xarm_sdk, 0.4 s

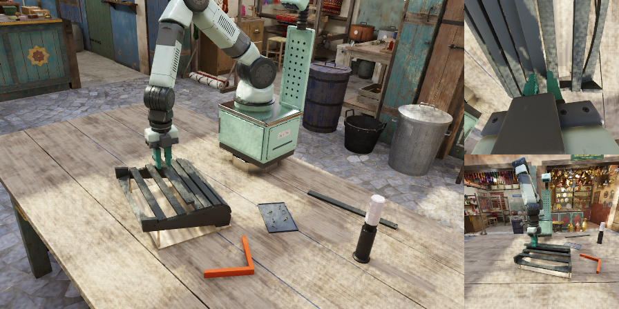R 434 -23 138, 0 1 -100, 97 -26 0, 23. Camera 998 838 713, -63 -62 -47, -71 70 5
arm.set_servo_cartesian([433.9, -22.6, 138.1, -179.8, -0.4, 74.9])
arm.set_gripper_position(205)

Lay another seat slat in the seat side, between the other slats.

arm.set_servo_cartesian([434.6, -20.0, 128.0, -180.0, -0.2, 74.6])
arm.set_gripper_position(87)
